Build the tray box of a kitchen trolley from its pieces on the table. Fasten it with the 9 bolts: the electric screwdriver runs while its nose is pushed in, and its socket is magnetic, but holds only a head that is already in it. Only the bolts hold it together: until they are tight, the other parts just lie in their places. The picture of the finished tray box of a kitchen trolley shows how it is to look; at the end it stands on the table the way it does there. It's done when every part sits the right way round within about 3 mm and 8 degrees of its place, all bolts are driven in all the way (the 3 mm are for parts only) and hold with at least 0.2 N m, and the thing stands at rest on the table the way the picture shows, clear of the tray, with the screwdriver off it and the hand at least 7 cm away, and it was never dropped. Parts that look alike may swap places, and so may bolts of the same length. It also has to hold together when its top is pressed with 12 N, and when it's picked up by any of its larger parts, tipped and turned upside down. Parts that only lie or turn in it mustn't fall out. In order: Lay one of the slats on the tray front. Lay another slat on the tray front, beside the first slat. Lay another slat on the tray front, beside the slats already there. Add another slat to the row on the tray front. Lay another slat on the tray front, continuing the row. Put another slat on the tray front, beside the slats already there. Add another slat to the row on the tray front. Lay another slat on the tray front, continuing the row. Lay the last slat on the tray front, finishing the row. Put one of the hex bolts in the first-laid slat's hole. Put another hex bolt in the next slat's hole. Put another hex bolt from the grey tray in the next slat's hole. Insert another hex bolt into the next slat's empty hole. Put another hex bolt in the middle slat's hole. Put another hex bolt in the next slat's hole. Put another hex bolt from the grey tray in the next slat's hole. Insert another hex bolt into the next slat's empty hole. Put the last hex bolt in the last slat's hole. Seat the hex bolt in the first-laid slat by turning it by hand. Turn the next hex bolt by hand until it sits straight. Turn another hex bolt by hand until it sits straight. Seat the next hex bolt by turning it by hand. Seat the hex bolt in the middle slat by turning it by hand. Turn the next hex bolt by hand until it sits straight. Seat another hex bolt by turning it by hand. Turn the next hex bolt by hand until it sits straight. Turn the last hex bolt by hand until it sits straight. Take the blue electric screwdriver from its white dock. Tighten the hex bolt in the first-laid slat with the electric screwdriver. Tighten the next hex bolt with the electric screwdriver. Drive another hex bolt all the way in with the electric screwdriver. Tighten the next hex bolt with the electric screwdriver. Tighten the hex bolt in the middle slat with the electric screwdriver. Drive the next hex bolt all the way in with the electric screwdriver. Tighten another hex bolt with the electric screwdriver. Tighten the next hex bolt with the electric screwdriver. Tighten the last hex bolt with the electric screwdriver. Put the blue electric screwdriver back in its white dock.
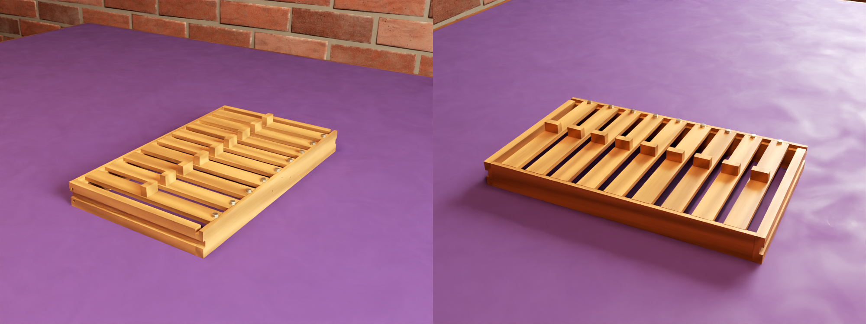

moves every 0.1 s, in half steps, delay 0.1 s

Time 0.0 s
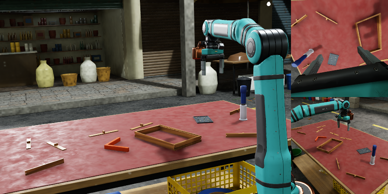C510 R585553674499600499414499449110

R499498497
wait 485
E507496
E530484
E560467
E586453
E592449
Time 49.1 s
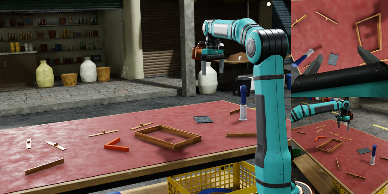C510 R585553674499600499414499449110

E575458
hold
hold
hold
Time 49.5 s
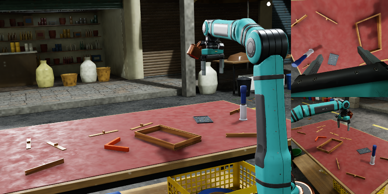C510 R585553674499600499414499449110

hold
hold
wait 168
E496506
E483528
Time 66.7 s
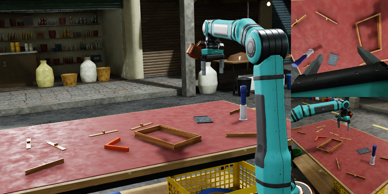C510 R585553674499600499414499449110

E464560
E442595
E426621
E419632
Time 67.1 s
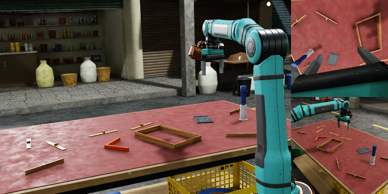C510 R585553674499600499414499449110

E422627
E436606
E457571
hold
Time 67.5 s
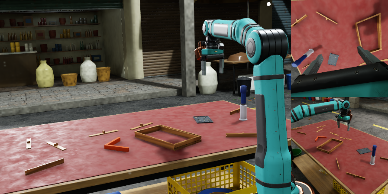C510 R585553674499600499414499449110

hold
hold
hold
hold
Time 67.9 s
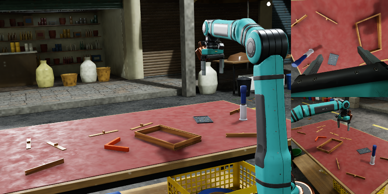C510 R585553674499600499414499449110

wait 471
B500501500
B502506500
B504513500
B506521500
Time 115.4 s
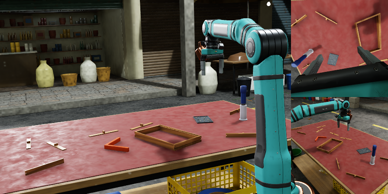C510 R583553674499600499414499449110

B507528500
B509534500
B512540500
B514547500
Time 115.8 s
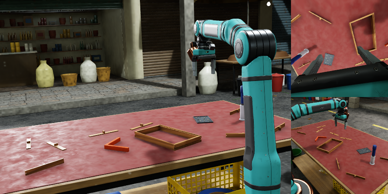C510 R571553670499600499414499449110

B515553500
B516558500
B517562500
B518565500
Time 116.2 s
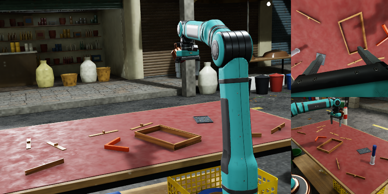C510 R548553664499600499414499449110

B519568500
B520570500
B520572500
B520572500
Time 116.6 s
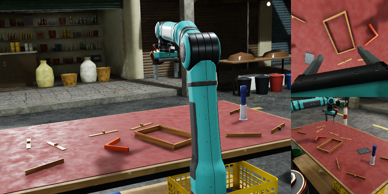C510 R520553656499600499414499449110

B520572500
B520571500
B520570500
B519567500
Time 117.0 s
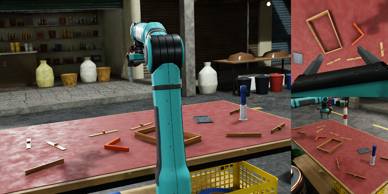C510 R490553648499600499414499449110

B518564500
B516560500
B515555500
B514550500
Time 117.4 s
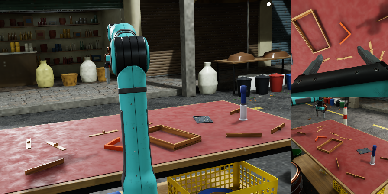C510 R463553641499600499414499449110

B513544500
B511538500
B508531500
B506524500
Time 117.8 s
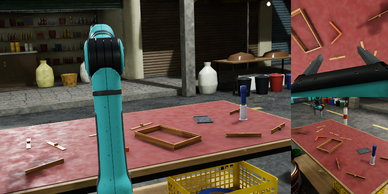C510 R445553636499600499414499449110

B505517500
B503509500
hold
hold
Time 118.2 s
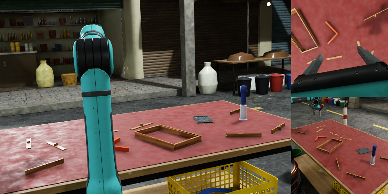C510 R439553634499600499414499449110

hold
hold
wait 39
R501494498
R502484504
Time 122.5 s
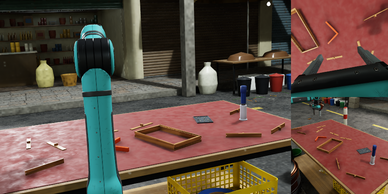C510 R440553635499600499414499449110

R511484516500498500500
R523504539500496500500
R536534561500494500460
R544558578500494500460
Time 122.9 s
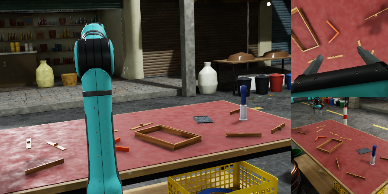C510 R442551637499600499415499448110

R545568582501492498460
R548572585501492498460
R548574584501492498460
R549572584500494500477
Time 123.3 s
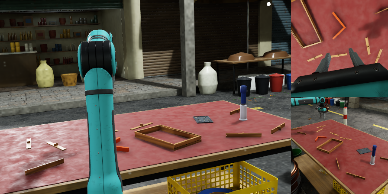C510 R449563652500600499417499444047

R548572585502492501500
R549574586503492500500
R551576586501492498500
R551576585501492498500
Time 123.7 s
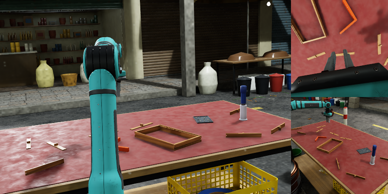C510 R458577668499600499420499440024

R550574586501492498500
R547574585503492500500
R548574584501494498500
R549574585501494498500
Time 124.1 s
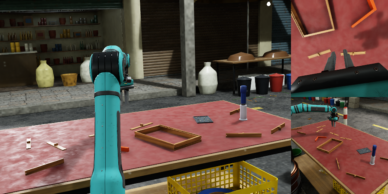C510 R468591684500600499423499436024

R549572585501492498500
R551572585503492500500
R548572585502492501500
R547572583500494500500
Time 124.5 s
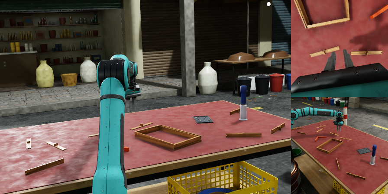C510 R475603698500600499425500434024

R543572578501494499500
R540568568501494499500
R531560555501494499500
R520548534
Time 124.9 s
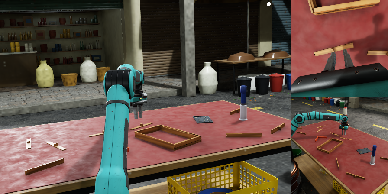C510 R485618715500600500428500430024

R511534517
R504516504
hold
hold
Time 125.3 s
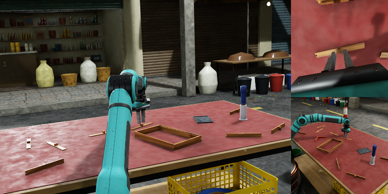C510 R488626720500600500430500429024

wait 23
R500502497
R500510497
R500514497
R500514497
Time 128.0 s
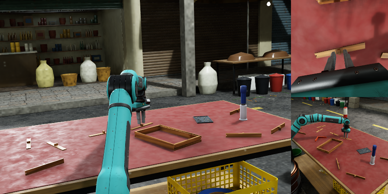C510 R488627720500600500430500429024

R500508497
hold
R501498499
R501498499501500501476
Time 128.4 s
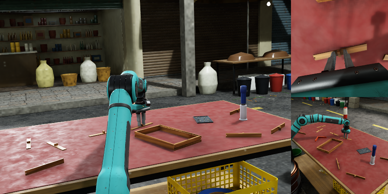C510 R488629720500600500430500429024

hold
hold
hold
hold
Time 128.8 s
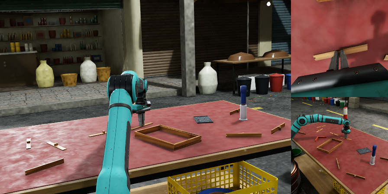C510 R488630720500600500430500429006

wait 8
R499492496
R499480496
R503464492
R514450472
R529446446500502500500
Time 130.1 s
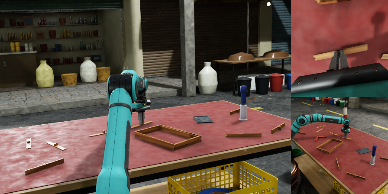C510 R488626719500600500430500429006

R541452420
R551462404499504501500
R559474395497504500500
R563478394497504500500
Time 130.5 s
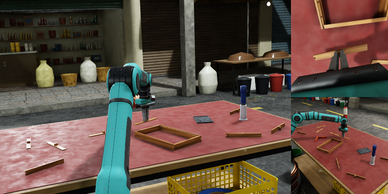C510 R496619705499600500428500430006

R562482393497504500500
R560484391499504501500
R559486391499506501500
R561486390
